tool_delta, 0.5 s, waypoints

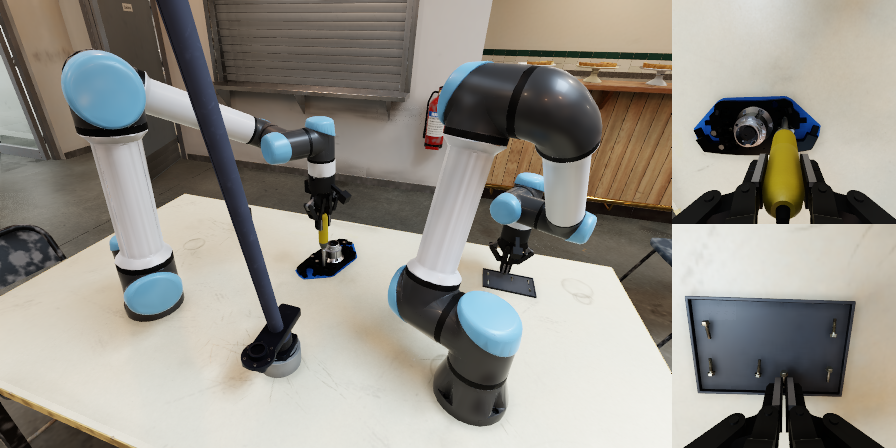R 535 642 909, 0 100 0, -95 -1 32, 2. L -34 499 932, 2 100 0, -63 1 -77, 29. Camera 682, 0 48 88, 100 -1 0

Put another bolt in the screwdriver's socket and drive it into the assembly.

R506551464479519519499 L500500504501500500491
